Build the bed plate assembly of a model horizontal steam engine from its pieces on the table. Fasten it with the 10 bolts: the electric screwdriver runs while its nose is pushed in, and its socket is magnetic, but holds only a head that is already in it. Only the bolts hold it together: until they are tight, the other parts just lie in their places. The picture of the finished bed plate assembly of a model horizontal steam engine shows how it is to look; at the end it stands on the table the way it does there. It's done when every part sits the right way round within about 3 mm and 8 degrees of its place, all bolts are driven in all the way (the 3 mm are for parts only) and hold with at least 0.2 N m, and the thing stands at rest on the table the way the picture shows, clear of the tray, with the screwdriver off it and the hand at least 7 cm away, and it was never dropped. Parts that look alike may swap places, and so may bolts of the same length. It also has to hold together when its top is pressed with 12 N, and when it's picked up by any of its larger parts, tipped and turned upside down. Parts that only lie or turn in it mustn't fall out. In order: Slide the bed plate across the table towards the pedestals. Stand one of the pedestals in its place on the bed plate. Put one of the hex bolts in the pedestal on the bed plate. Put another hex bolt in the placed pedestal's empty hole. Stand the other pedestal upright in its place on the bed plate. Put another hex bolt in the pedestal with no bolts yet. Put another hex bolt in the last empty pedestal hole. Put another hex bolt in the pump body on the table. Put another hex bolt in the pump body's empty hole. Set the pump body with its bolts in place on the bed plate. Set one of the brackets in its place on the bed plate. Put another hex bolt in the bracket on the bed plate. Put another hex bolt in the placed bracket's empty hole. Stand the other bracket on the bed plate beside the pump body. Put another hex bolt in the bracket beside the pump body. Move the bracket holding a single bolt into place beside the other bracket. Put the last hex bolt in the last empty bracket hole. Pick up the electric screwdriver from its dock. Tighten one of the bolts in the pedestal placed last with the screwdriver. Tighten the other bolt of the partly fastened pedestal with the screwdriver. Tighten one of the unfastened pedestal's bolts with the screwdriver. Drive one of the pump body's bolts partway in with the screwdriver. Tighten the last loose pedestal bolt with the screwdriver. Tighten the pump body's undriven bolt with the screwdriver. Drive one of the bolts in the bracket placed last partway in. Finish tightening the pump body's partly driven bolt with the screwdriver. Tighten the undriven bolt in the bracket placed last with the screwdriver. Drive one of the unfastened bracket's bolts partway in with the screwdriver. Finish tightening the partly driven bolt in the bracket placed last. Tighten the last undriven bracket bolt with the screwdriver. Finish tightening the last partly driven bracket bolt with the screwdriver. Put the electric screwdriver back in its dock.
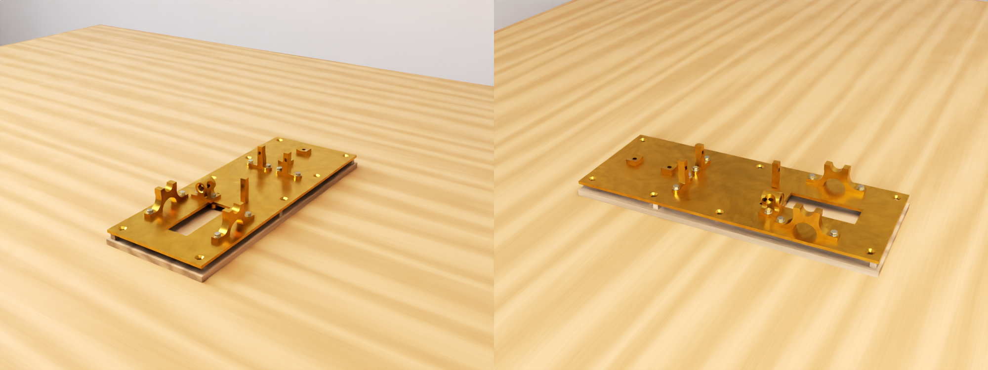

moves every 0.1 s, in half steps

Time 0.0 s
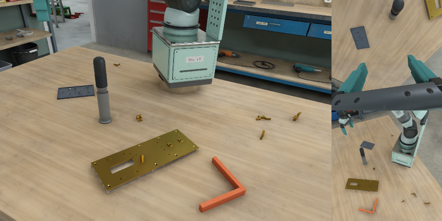C532 R413541435500600501531501405094e474458483

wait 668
R500498500
R501494498
R505492497
R509494492
R517502483500498500500
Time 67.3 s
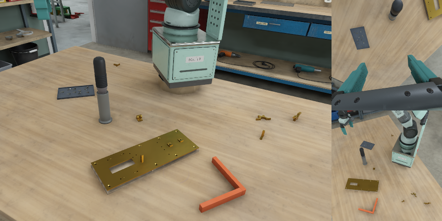C532 R414540435500600500531501405094e475457483

R524514471500496500500
R535530461500496500460
R547542453500494500460
R552552450500492500460
R554558448500492500460
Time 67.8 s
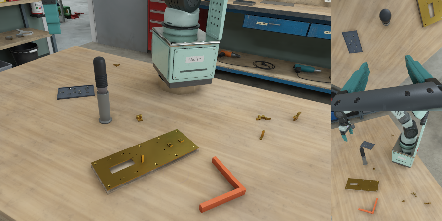C532 R424548424500600501536501407077e477459478

R556566445500494500460
R556564448500494500460
R560566446500492500470
R560570446500492500500
R560574446500494500500
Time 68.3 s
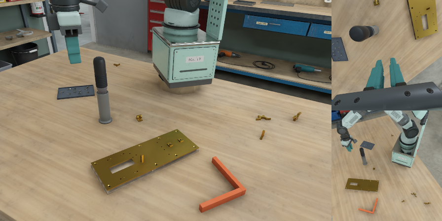C532 R438564411500600501541501409019e479465466

R562576445500494500500
R562576445499492502500
R562574448497492500500
R568576447498492499500
R566570449500494500500
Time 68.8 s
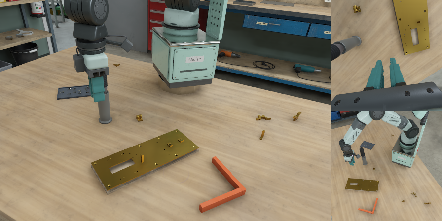C532 R455585397500600501547501412019e482476452

R569568448500494500500
R569568451499492502500
R567564454499492502500
R567558457500494500500
R565552460498494499500
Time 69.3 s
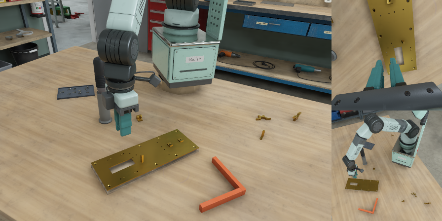C532 R473603383499600501553501415019e490489439

R561548465498494499500
R547544469
R530540476500496500500
R517536486
R508530494
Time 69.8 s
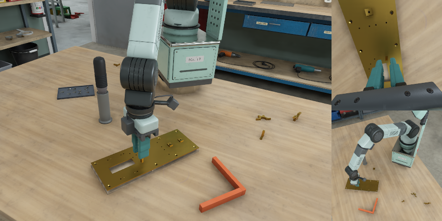C532 R486616375500600501557501418019e496500432

R504524498
R501518498
R498514499
R497510500
hold
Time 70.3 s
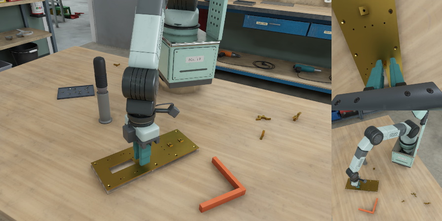C532 R487621375500600501557501418019e496504431

R500502500
hold
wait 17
R500500500500500500482
hold
hold
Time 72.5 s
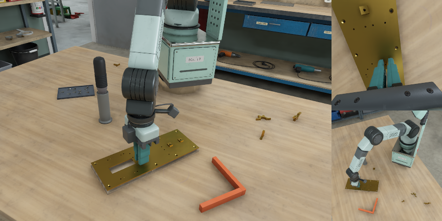C532 R486621375500600501557501418006e496504431

hold
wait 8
R505498497
R507498498
R513500503
R518502513
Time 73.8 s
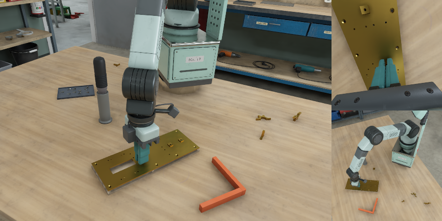C532 R487621375500600500557500418006e496503431

R525500523
R527500530
R529500534
R530500533
R531500534
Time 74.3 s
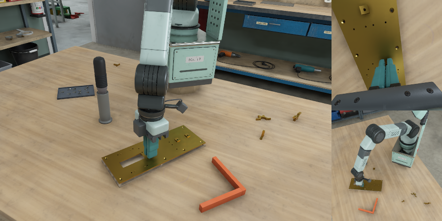C532 R493621382499600499557500418006e500498432

R533500533
R533498533
R528500529
R519500521
R513500513
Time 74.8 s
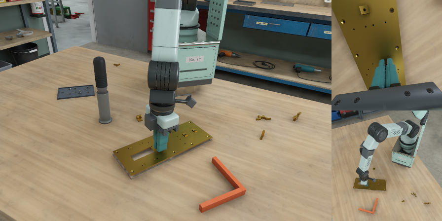C532 R499621388499600499557500418006e504494433

hold
hold
R505500504
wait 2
R503500503500500500514
R503500503500500500512
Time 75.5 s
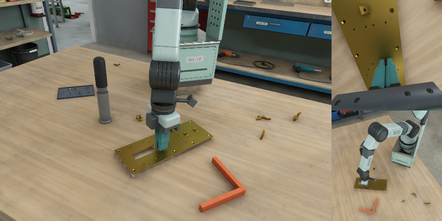C532 R500621389499600500557500418007e504494433

hold
hold
hold
hold
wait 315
R500494500
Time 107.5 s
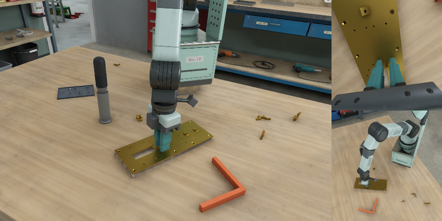C532 R500621390499600500557500418018e504493433

R499486502
R505474504499498502500
R513466506499496504500
R526456506495494509500
R538450508490490515500
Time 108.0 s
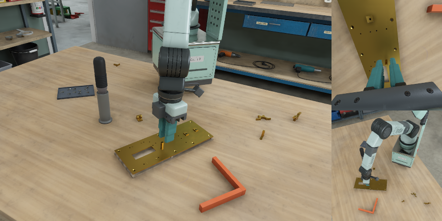C532 R503614391496600498559501419018e509486436

R533462507491490511500e543460520
R515484504496496505500e493484512
Re461500504
Re455504501
Re451506503
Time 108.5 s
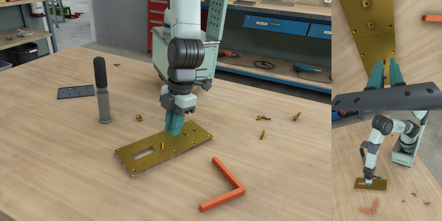C532 R507609392491599493562500422018e509482439

R500500500e448508503
Re445510504
Re442514504
Re438518506
Re435524506
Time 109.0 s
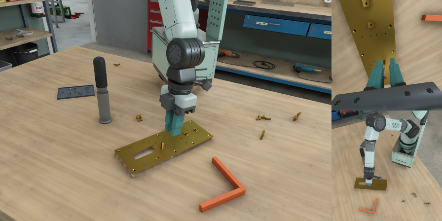C532 R507609392491599493562500422018e494485441

Re431530508
Re430536509
Re430544509
Re429552511
Re429562511
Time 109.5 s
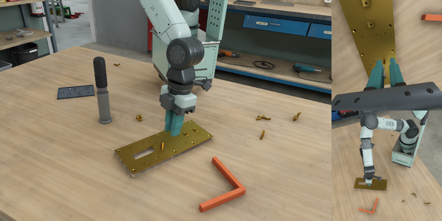C532 R507608391491599493562500421018e475495443

Re432570513
R504500501499498502517e441572511
R534486510491490511500e486528498
R569472521483482520500
R591470532477474525500e577454468
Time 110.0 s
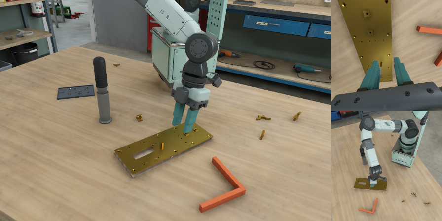C532 R517605394482597483569500427035e468504443

R597480537473470527500
R597490539472470524500
R599494541472470521500e600496458
R600500542473470519500
R601504545473472517500
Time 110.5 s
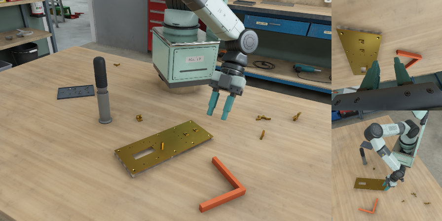C532 R541602404473585456585499447035e494500433

R598502548476472514500
R599498554478470510500
R597498555480470509500
R590498552481472507500
R587500555483470504500e599532500
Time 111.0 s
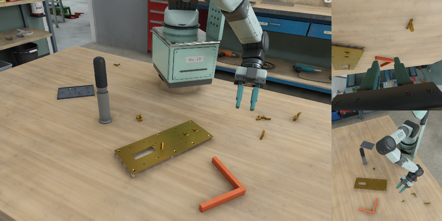C532 R569602419482570431597499474035e525506428

R583502559485470503500
R581512562487470503500
R575522560489472501500
R570530556492474501500
R558534549494476501500
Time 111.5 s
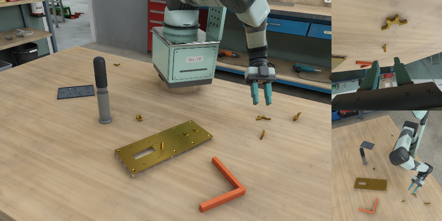C532 R589607435501562422600499500035e549516431

R545540540497480500500
R530544530497486500500
R517546520
R509546511500496500500
R505528504
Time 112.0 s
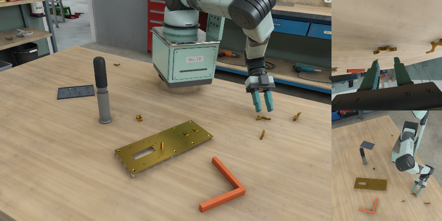C532 R595618441507561421600500509035e560527435

R500512503500498500500
R500500500
hold
hold
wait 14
R499508502
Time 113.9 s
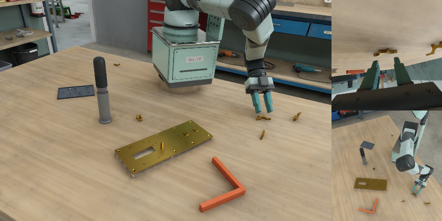C532 R595619441508561421600500510035e560528435

R498520506502500501500
R499524507502498501500
R500518503
R500512500
R500508500
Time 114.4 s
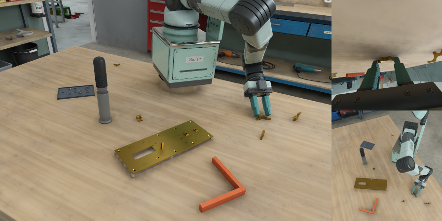C532 R595624442508562422599500511035e561532435

hold
hold
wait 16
R500500500500500500465
hold
hold
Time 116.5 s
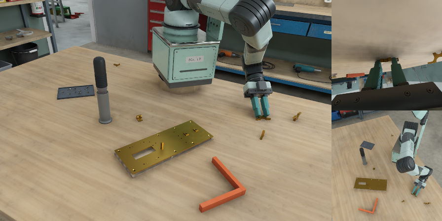C532 R595624442509562422599500511024e561533435

hold
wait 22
R500496500
R498486499
R495474496503500500500
R488464490507498501500
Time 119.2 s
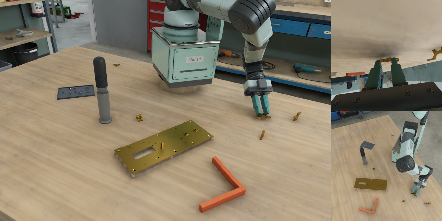C532 R595621442509562422599500511023e560530435

R475456477514496502500
R461450465519494503500
R448450454526492503500
R435454443532490506500
R425464437536488507500
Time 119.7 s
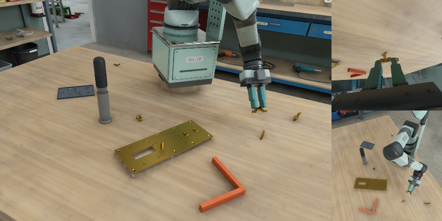C532 R583609431511576436599500517023e534507429

R419478438538488508500
R412490440538488508500
R411496444538488508500
R415498449536488509500
R422498456534490510500
